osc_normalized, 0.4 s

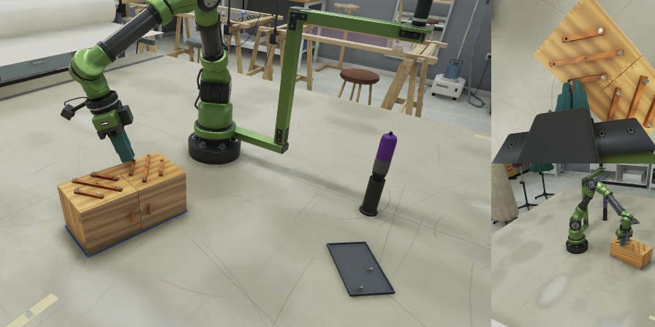R 350 -11 900, -17 22 -96, 77 63 0, 6. Camera 879 607 1348, -75 -42 -51, -52 85 6

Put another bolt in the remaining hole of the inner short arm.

[0.005, 0.012, -0.003, 0.000, 0.000, 0.000, 1.00]
